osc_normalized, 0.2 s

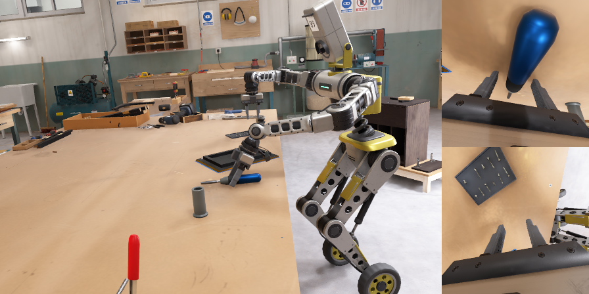R 352 -354 123, 1 0 -100, -99 14 -1, 45. L 635 275 19, 52 -8 -85, 17 99 1, 70. Base. Camera 937 1622 521, -19 -95 -26, -97 22 -8

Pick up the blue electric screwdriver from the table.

[0.000, 0.000, 0.000, 0.000, 0.000, 0.000, 0.19, 0.000, 0.000, 0.000, 0.000, 0.000, 0.000, -0.27, 0.000, 0.000, 0.000]
